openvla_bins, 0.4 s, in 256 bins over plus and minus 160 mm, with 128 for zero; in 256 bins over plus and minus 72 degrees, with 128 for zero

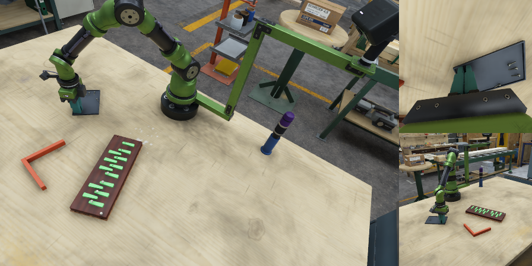R -484 -96 889, -18 64 74, -2 -76 65, 6. Camera 1460, 18 -64 -74

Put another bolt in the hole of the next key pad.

137 127 130 128 128 128 0
